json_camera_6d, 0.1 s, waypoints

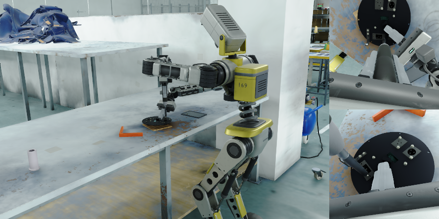R -25 48 2059, -39 76 -53, -87 -11 48, 0. L 4 -89 2007, 4 96 28, 14 -28 95, 30. Base. Camera 649, -3 -96 -27
{"right": {"position": [-0.025, 0.048, 2.059], "rotation": [-0.305, -0.646, -0.700, -0.869, -0.113, 0.482], "gripper": 0.000}, "left": {"position": [0.004, -0.089, 2.007], "rotation": [-0.990, 0.001, 0.143, 0.137, -0.281, 0.950], "gripper": 0.030}, "base": [0.000, 0.000, 0.000]}

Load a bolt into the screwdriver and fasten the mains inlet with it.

{"right": {"position": [-0.025, 0.050, 2.060], "rotation": [-0.310, -0.646, -0.698, -0.866, -0.111, 0.487], "gripper": 0.000}, "left": {"position": [0.004, -0.090, 2.006], "rotation": [-0.989, -0.002, 0.150, 0.145, -0.280, 0.949], "gripper": 0.020}, "base": [0.000, 0.000, 0.001]}
